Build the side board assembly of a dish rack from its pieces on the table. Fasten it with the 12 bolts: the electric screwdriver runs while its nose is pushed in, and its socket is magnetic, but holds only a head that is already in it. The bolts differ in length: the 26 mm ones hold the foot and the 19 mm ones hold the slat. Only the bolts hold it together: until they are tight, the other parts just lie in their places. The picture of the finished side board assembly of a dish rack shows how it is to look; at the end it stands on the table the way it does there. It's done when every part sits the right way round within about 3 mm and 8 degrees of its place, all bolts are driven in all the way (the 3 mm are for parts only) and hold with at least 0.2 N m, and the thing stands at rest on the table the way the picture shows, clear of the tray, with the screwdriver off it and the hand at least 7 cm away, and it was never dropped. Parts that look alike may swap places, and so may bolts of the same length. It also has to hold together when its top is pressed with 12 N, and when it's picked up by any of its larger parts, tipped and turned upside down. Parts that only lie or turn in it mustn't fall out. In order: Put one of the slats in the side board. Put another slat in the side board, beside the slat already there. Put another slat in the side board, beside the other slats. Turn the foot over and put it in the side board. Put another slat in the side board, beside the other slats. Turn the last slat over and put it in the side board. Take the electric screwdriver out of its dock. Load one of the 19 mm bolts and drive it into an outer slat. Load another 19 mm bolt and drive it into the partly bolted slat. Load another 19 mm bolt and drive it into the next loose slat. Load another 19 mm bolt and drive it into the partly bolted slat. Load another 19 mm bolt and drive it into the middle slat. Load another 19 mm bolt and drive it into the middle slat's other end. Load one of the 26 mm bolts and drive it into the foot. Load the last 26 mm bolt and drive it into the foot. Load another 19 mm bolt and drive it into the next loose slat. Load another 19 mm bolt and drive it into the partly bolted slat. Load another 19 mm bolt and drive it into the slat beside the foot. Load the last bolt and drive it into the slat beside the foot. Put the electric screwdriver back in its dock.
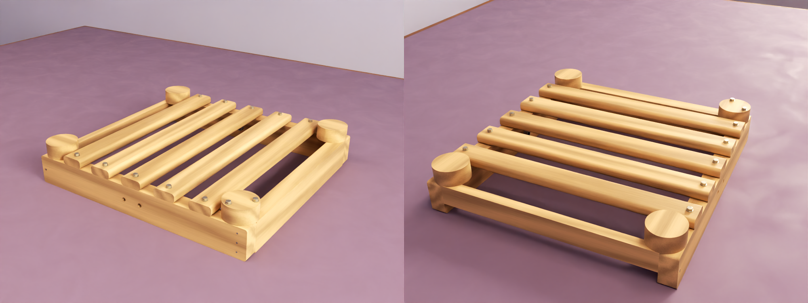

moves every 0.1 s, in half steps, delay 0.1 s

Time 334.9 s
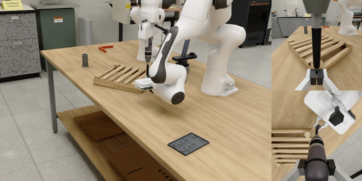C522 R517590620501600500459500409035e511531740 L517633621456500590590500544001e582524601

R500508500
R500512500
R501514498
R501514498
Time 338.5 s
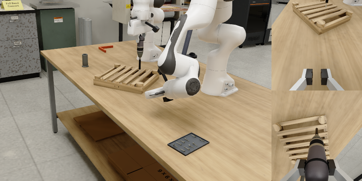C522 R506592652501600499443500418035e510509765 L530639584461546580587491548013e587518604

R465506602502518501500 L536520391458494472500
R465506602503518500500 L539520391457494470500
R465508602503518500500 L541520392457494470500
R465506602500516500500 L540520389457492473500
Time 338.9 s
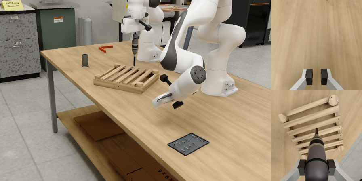C522 R499594673501600500432500426035e517501782 L539643561470574561583488555013e587517605

R465506602500516500500 L537522390457492473500
R463506600503518500500 L539522388457492473500
R465508599503518500500 L539520391456492475500
R465506599503518500500e532500567 L541520392456492475500
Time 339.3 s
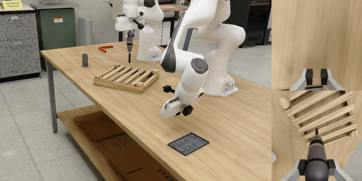C522 R491596697501600499423500437035e528498801 L548647535485594531577491564013e584520604

R465506599502516501500 L534520397457492476500
R468508594502516501500 L529520409462492480500
R473512583501514498500 L525520429469494487500
R479514561501510498500 L515518455479496490500
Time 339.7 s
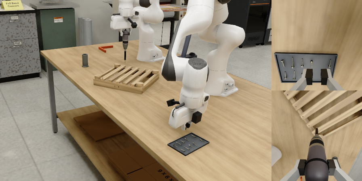C522 R485598715500600499416499445035e533498812 L554651518497600508572497569013e580524602

R484514539503506500500 L508514478488498495500
R493510518 L501508493494500498500
R499506504
R500502500500500500500
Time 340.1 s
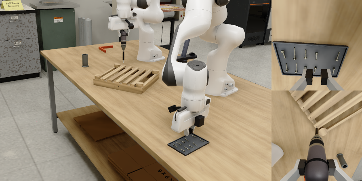C522 R482601722501600500414500448035e536499816 L556653513500600501572500570013e577527600

hold
hold
hold
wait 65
R500500500 L500502500500502500496
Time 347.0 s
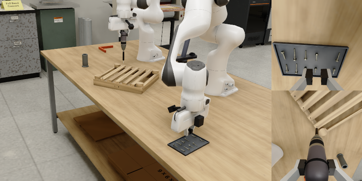C522 R482601722501600500414500448035e536499816 L556653513500600500572500570013e577527600

R500504500 L500512500500504500500
R499510502 L500522500500506500500
R499514502 L498530499500508500500
R500512503 L498528499500508500500
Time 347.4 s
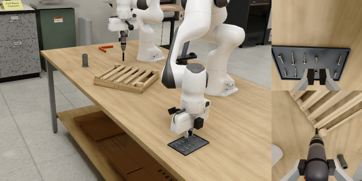C522 R482603722501600500414500448035e535499815 L556656513500600501574499567009e577529599

R500506500 L500524500
R500502500 L500514500
R500502500 L498506499
R500502500 L500504500
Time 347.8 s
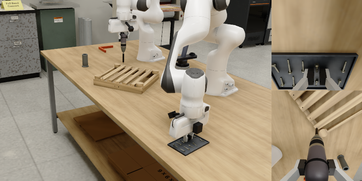C522 R482605722501600500414500448035e535499814 L555660513500600501576500565009e576532597

R500502500
R500502500500496500500 L500504500e507500495
R500502500500482500500
R500502500500468500500 L500502500
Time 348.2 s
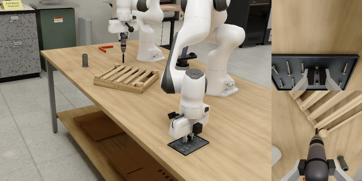C522 R482606722501600500417500444035e534499814 L556661513500600501576499565009e577532596

R500500500500462500500
R500500500500464500500
R500500500500464500500
R500502500500468500500
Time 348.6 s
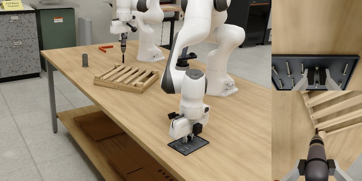C522 R482606722501600500433500426035e533498814 L555661513500600500576499565009e577532596

R500500500500482500500
hold
hold
hold
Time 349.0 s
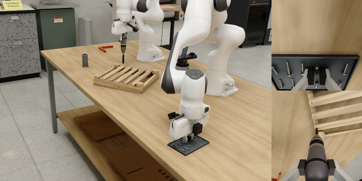C522 R482607722501600500442500418035e532498814 L555661513500600500576499565009e577532596

hold
hold
R500498500500498500500
hold
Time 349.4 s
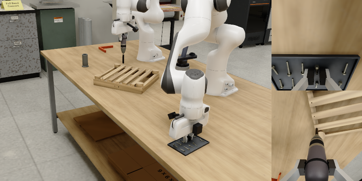C522 R482607722501600500442500418035e532498814 L555661513500600500576500565009e577532596

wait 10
R500502500
R500504500
R500508500
R500508500
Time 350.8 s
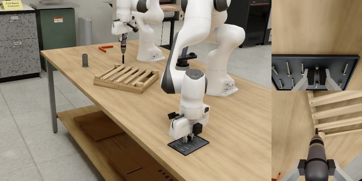C522 R482607722501600500443500418035e531498814 L555661513500600500576499565009e577532596

R500508500
R500508500
R500508500
R500510500
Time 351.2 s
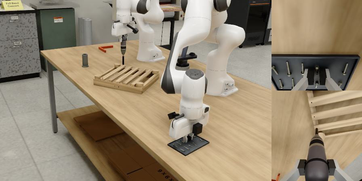C522 R482609722501600500443500418035e531498813 L555661513500600500576500565009e577532596

R502510501
hold
hold
hold
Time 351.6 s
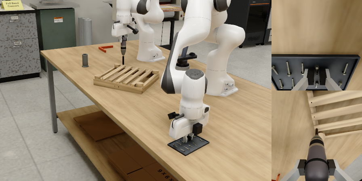C522 R482610722501600500443500418035e530498812 L555661513500600500576500565009e577532596

hold
R499508502
hold
hold
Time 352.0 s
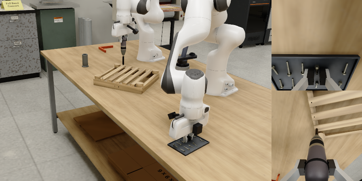C522 R482610722501600500443500418035e530498812 L555661513500600500576500565009e577532596

hold
R502508501
hold
hold
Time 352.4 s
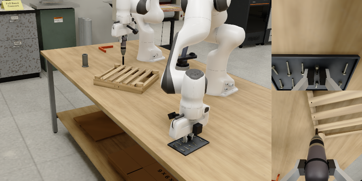C522 R482610722501600500443501418035e530498812 L555661513500600500576500565009e577532596

hold
hold
hold
R502508501
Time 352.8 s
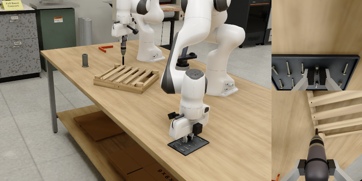C522 R482610722501600500443500418035e530498812 L555661513500600500576500565009e577532596

hold
R500508500
hold
hold
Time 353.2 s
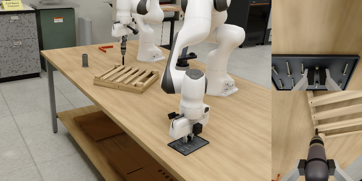C522 R482610722501600500443500418035e530498812 L555661513500600500576500565009e577532596

hold
hold
hold
R500508503
